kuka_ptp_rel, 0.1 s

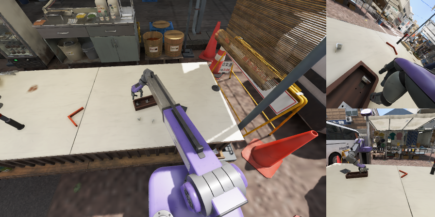R joints -15 79 329 41 -83 -101, 765 323 833, -1 8 -100, -33 94 8, 38, tips 15 14 125, 21 85 123, 5 49 112, -8 31 78, -18 32 70. Torso joints 683. Base. Head -5 54. Camera 30 166 1653, 58 -5 -81, -9 -100 0

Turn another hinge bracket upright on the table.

GRIP(62.8)
SET_thumb({thumb_x 0.0, thumb_y -1.5, thumb_z 0.1})
SET_index({index_x -2.1, index_y -0.7, index_z -0.6})
SET_middle({middle_x 0.3, middle_y -1.8, middle_z -5.0})
